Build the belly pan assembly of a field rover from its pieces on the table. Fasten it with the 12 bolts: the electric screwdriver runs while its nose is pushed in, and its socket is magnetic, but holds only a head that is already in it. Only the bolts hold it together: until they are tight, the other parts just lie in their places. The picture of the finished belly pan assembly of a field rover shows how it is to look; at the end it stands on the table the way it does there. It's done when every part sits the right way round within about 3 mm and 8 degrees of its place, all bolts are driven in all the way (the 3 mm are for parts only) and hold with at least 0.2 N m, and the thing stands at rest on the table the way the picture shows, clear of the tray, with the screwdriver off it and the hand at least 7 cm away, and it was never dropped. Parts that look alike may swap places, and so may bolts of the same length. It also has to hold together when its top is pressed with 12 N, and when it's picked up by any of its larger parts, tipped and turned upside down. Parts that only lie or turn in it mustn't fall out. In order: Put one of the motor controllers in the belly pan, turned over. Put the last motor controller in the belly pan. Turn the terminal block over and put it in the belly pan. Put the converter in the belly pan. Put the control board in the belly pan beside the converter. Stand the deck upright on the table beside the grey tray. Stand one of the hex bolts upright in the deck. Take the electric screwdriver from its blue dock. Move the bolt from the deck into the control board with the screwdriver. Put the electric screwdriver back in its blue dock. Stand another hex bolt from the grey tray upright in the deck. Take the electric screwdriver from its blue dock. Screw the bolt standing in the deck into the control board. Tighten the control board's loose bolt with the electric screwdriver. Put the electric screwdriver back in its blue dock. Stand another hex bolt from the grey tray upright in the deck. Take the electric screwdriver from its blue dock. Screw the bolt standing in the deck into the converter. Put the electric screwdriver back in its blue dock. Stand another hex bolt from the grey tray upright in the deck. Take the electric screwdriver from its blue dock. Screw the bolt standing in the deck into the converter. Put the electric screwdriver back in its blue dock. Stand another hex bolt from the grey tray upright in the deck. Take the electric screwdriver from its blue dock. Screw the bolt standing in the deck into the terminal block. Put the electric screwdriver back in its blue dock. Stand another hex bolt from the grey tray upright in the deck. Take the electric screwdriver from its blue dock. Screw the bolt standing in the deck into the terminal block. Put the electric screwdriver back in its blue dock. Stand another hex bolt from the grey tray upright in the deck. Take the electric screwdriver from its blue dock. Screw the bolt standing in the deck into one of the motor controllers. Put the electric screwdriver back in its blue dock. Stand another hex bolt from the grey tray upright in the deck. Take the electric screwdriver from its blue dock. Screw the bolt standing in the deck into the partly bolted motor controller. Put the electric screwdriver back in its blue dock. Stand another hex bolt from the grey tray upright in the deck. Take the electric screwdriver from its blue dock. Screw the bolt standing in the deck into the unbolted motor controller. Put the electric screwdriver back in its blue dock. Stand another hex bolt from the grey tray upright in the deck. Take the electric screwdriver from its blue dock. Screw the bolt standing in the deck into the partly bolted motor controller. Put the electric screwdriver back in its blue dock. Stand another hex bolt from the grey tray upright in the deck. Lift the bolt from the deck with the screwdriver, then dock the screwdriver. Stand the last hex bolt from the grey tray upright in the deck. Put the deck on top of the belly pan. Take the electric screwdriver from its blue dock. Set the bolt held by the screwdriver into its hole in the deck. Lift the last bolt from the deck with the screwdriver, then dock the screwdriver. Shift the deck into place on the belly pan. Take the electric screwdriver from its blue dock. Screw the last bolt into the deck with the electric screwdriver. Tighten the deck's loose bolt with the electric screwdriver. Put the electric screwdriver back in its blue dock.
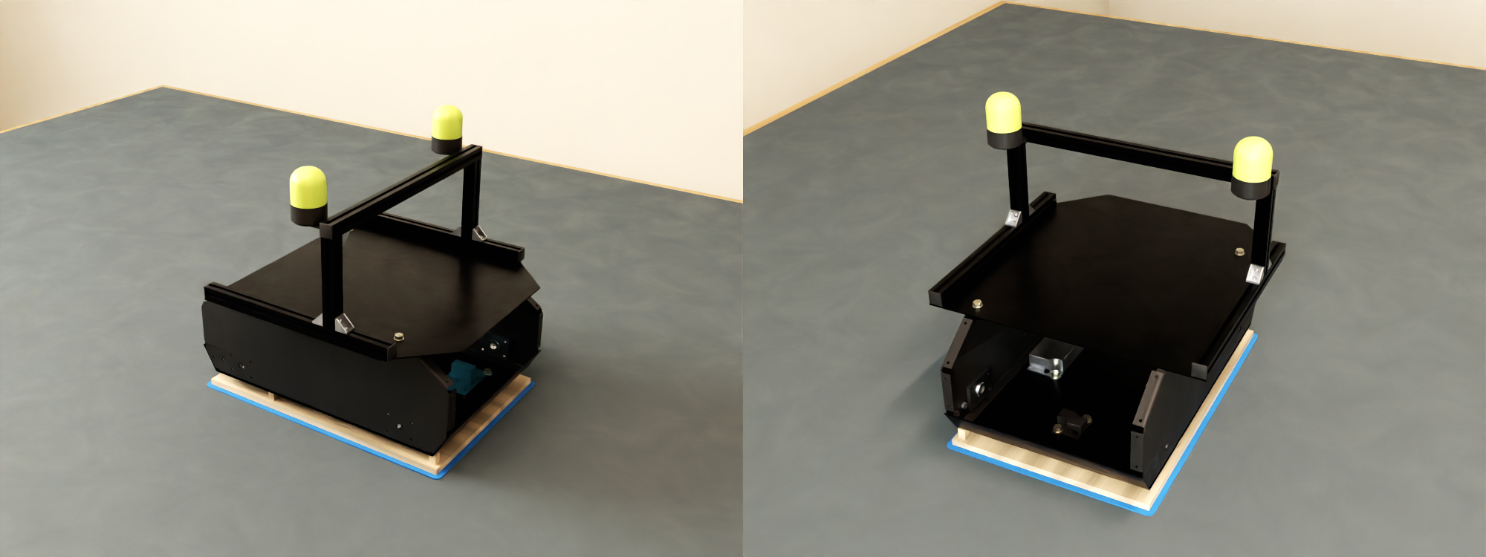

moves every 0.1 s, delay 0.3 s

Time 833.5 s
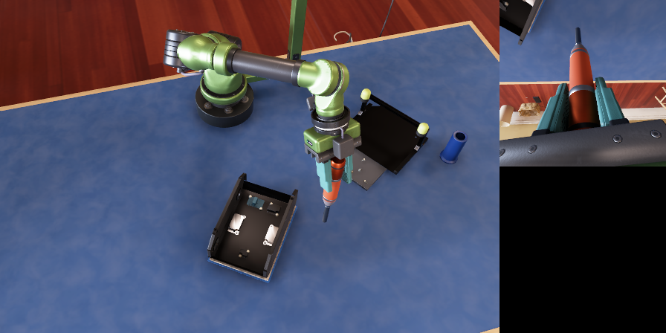C555 R545702381517593466588501548035e466666437

R545499519500490499500
R544499521499490499500e531504498
R544498523499490499500
R543499525499490499500
R542500528499490499500
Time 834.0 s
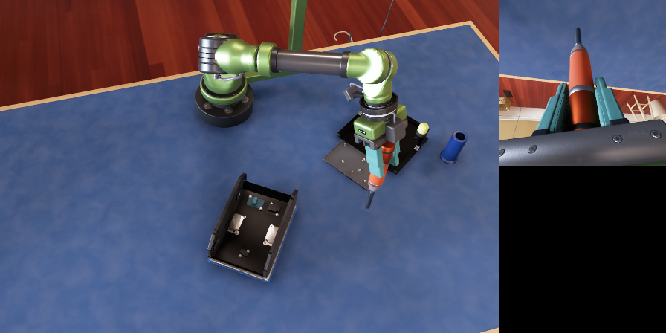C555 R568702390523592469578501562035e483667434

R541500529500490499500e530506503
R541500529500490499500
R540500529499490499500
R538499530499491499500
R537499531500491499500
